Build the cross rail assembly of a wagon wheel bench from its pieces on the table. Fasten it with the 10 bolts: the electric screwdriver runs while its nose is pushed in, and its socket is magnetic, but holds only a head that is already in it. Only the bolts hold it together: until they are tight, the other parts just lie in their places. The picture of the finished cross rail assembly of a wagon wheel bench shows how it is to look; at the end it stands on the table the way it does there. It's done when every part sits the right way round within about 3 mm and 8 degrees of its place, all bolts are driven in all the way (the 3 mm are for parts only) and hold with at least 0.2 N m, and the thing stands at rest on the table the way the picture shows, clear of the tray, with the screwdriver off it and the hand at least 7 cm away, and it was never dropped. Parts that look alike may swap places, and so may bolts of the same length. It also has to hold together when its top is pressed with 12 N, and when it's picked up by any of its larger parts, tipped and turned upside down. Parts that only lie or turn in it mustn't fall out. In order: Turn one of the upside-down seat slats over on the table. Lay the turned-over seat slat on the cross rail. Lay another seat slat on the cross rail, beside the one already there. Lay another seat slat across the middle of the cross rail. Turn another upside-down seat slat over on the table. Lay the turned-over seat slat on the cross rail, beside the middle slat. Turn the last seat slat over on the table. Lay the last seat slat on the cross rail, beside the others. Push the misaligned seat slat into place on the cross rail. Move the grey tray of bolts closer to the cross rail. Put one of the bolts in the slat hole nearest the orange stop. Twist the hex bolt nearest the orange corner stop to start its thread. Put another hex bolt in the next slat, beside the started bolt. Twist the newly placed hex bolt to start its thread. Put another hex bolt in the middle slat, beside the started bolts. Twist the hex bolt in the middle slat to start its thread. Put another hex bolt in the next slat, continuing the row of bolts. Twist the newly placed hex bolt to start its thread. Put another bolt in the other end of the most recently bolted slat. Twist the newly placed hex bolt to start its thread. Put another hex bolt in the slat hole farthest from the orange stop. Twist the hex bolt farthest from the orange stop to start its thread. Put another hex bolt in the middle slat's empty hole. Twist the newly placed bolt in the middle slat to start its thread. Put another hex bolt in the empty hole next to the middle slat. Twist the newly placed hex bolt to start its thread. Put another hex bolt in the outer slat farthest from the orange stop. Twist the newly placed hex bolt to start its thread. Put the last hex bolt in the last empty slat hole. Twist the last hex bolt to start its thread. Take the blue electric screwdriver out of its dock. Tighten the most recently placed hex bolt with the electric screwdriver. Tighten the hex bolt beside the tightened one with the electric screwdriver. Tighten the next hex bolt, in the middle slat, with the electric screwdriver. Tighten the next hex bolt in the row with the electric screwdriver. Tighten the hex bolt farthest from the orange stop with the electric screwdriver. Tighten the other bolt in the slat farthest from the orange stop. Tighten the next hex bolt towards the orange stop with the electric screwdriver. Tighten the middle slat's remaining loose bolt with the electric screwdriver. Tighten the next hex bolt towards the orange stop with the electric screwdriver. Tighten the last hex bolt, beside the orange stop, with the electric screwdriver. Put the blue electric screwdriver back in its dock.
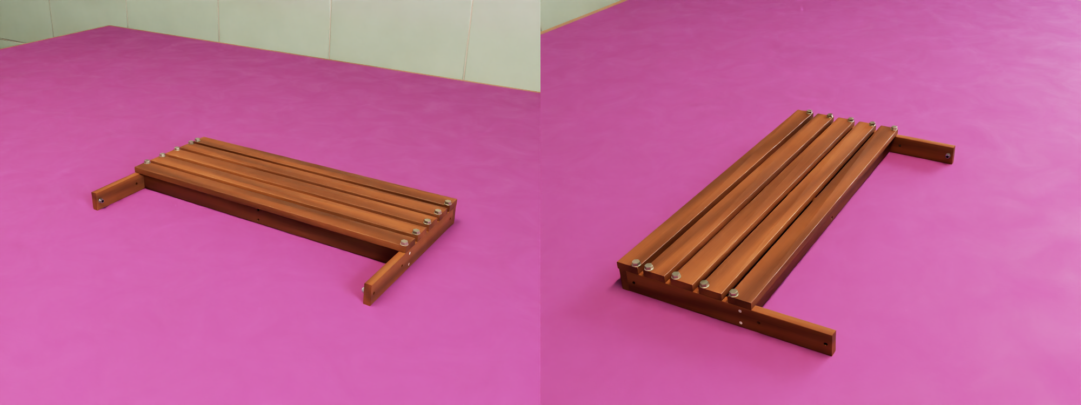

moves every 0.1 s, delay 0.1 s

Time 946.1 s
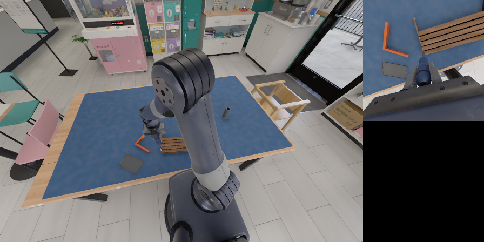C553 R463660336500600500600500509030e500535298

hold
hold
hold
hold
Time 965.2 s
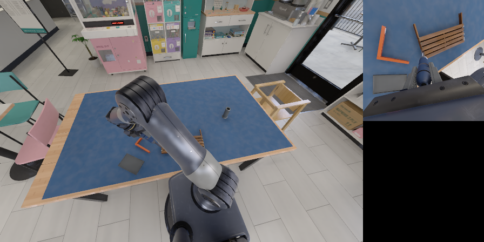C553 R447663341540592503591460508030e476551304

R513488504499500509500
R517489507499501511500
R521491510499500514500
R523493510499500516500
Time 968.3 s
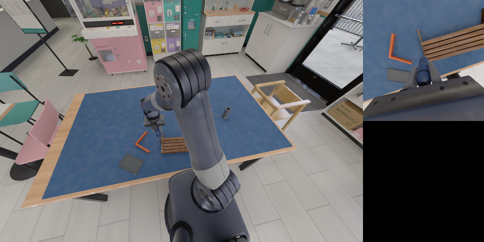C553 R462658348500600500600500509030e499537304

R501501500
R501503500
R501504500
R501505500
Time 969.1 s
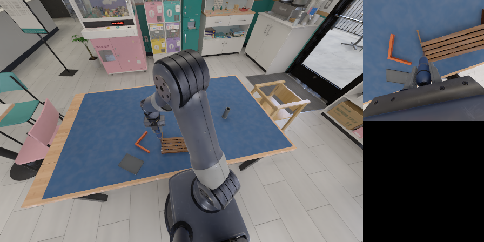C553 R463660348501600501600499509030e499538304

hold
hold
hold
hold
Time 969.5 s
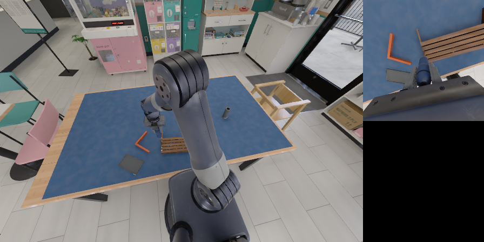C553 R463660348500600500600500509030e499538305

hold
hold
hold
hold
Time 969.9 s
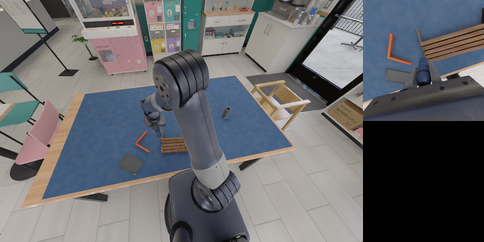C553 R463660348500600500600500509030e499538305

hold
hold
hold
hold
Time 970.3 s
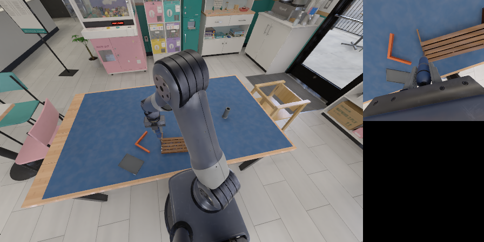C553 R463660348500600500600500509030e499538305

hold
R501503499
R501504499
R501504499
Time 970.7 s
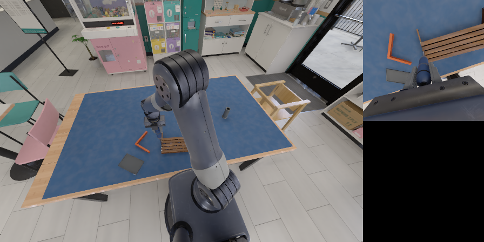C553 R463660348500600500600500509030e499538305

R501504500
R501504500
hold
R501504499
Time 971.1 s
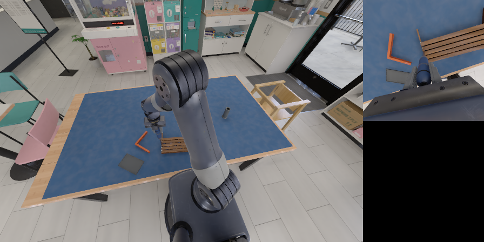C553 R463661348500600500600500509030e498538305

hold
R501504500
hold
hold
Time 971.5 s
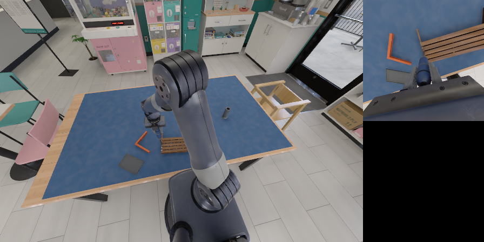C553 R463661348500600500600500509030e498538305

R501505499
hold
hold
R500505500
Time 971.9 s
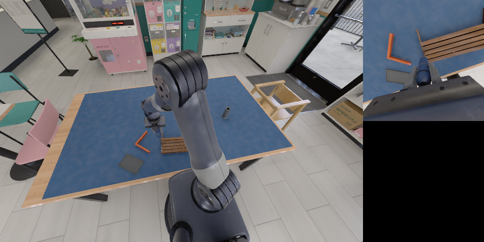C553 R463661348500600500600500509030e498538305

hold
R501506500
hold
hold
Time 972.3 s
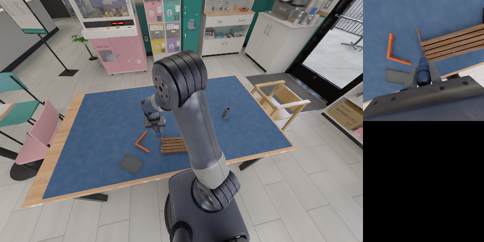C553 R463661348500600500600500509030e498539306

hold
hold
R501506499
R501507499
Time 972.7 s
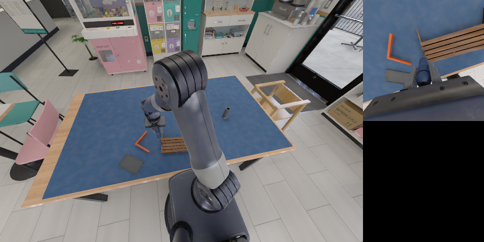C553 R463661348500600500600500509030e498539306

hold
hold
R501507500
hold
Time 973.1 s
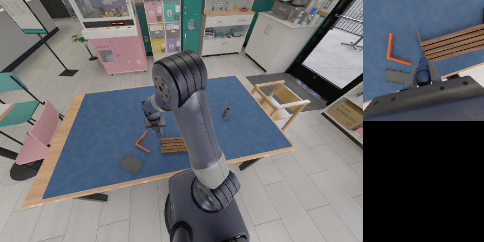C553 R463661348500600500600500509030e498539306

hold
hold
hold
hold
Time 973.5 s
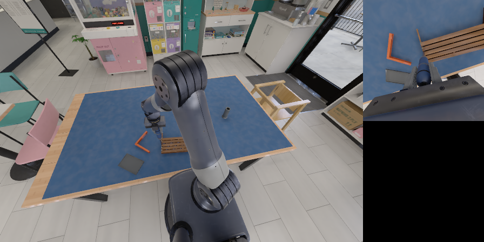C553 R463661348500600500600500509030e498539306

hold
hold
hold
hold
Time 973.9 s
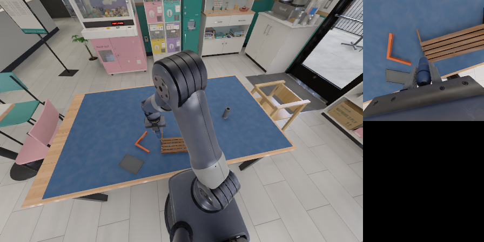C553 R463661348500600500600500509030e498539306

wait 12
R501504500
R501500500
R499498499500500499500
R495499499500500496500
